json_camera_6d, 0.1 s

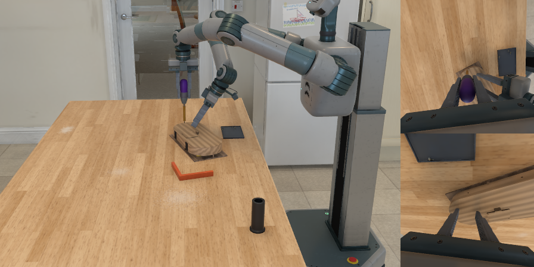R -21 -51 2135, -52 77 37, -13 36 -92, 50. L -73 -171 2143, 1 93 36, 100 -2 3, 34. Base. Camera 1562, -1 -93 -36
{"right": {"position": [-0.021, -0.051, 2.135], "rotation": [0.845, 0.529, 0.082, -0.134, 0.358, -0.924], "gripper": 0.050}, "left": {"position": [-0.073, -0.171, 2.143], "rotation": [-0.039, -0.361, 0.932, 0.999, -0.021, 0.034], "gripper": 0.034}, "base": [0.000, 0.000, 0.000]}

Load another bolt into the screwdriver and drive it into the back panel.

{"right": {"position": [-0.021, -0.051, 2.135], "rotation": [0.845, 0.529, 0.082, -0.134, 0.358, -0.924], "gripper": 0.050}, "left": {"position": [-0.072, -0.171, 2.143], "rotation": [-0.038, -0.356, 0.934, 0.999, -0.023, 0.032], "gripper": 0.024}, "base": [0.000, 0.000, 0.000]}
